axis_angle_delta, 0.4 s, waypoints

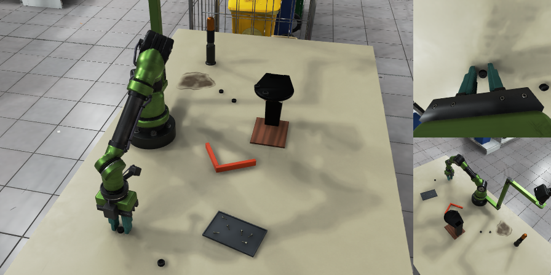R 62 -423 13, -1 0 -100, 100 -6 -1, 27. Camera 465 -1109 898, -19 77 -61, 97 23 -1

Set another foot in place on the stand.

position: 0.0 0.0 0.0; rotation: -0.08 -0.03 -1.00 0.3; gripper: 2.1
